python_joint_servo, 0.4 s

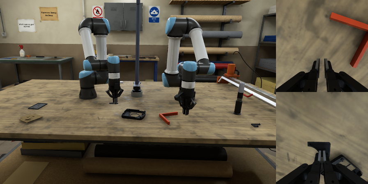R joints 26 -1 136 141 92 -4, 360 -136 843, 10 3 -99, -50 87 -3, 1. L joints -5 8 125 133 90 -59, 515 321 835, -1 0 -100, -81 -59 1, 11. Camera 1589 67 1260, -96 -3 -28, -4 100 1
right.servo_j([0.447, -0.023, 2.379, 2.465, 1.604, -0.078])
right.gripper.move(0.001)
left.servo_j([-0.079, 0.148, 2.176, 2.313, 1.569, -1.024])
left.gripper.move(0.011)

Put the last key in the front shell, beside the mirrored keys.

right.servo_j([0.659, 0.020, 2.328, 2.476, 1.609, -0.422])
right.gripper.move(0.000)
left.servo_j([-0.275, 0.155, 2.159, 2.305, 1.577, -1.007])
